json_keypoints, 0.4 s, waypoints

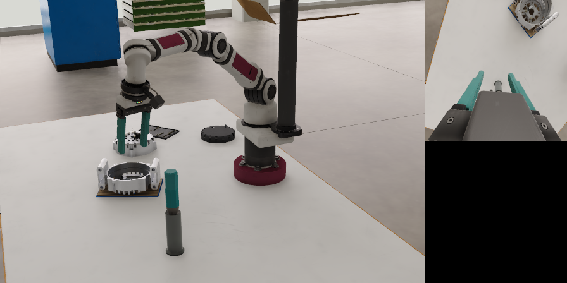R 461 228 1024, 8 -16 -98, -94 -34 -2, 56. Camera 748 1583 1561, -32 -87 -36, -93 36 -2
{"arm": {"points": [452.0, 248.0, 1141.6, 496.8, 241.3, 1024.2, 425.5, 215.5, 1023.0]}}

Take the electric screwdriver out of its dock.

{"arm": {"points": [375.3, 358.2, 1119.6, 416.8, 367.5, 1001.2, 357.7, 320.1, 1001.0]}}
